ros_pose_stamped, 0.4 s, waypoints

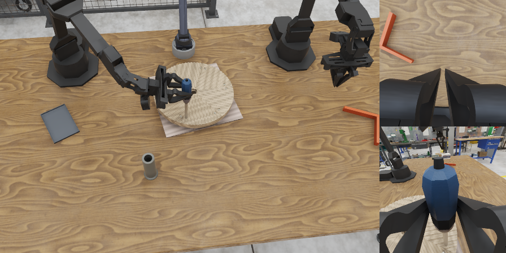R 383 -25 951, 3 94 -34, 100 -3 0, 31. L 400 469 957, 10 0 -100, -1 -100 -1, 6. Camera 1031 -111 1744, -54 8 -84, 11 99 2
right_pose: {position: {x: 0.3831, y: -0.0249, z: 0.9506}, orientation: {x: -0.587, y: -0.572, z: -0.413, w: 0.398}}
right_gripper: {position: 0.0312}
left_pose: {position: {x: 0.4001, y: 0.4688, z: 0.9567}, orientation: {x: -0.999, y: 0.006, z: -0.048, w: 0.003}}
left_gripper: {position: 0.0061}

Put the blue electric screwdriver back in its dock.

right_pose: {position: {x: 0.3832, y: -0.0247, z: 0.9521}, orientation: {x: -0.587, y: -0.571, z: -0.414, w: 0.398}}
right_gripper: {position: 0.0214}
left_pose: {position: {x: 0.4002, y: 0.4686, z: 0.9561}, orientation: {x: -0.999, y: 0.004, z: -0.044, w: -0.002}}
left_gripper: {position: 0.0063}
